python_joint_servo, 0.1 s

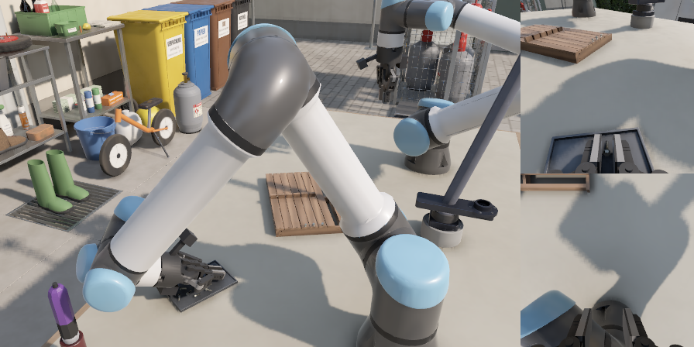R joints -18 -56 131 75 90 -45, 220 -331 1023, -1 0 -100, 45 -89 0, 30. L joints -26 33 106 80 67 13, 477 367 784, -54 -70 -47, -79 61 0, 10. Camera 72 1046 1454, 34 -82 -47, -93 -38 -2
right.servo_j([-0.315, -0.982, 2.285, 1.302, 1.572, -0.778])
right.gripper.move(0.030)
left.servo_j([-0.452, 0.584, 1.842, 1.389, 1.165, 0.230])
left.gripper.move(0.010)

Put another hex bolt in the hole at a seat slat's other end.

left.servo_j([-0.452, 0.586, 1.842, 1.391, 1.165, 0.230])
left.gripper.move(0.005)
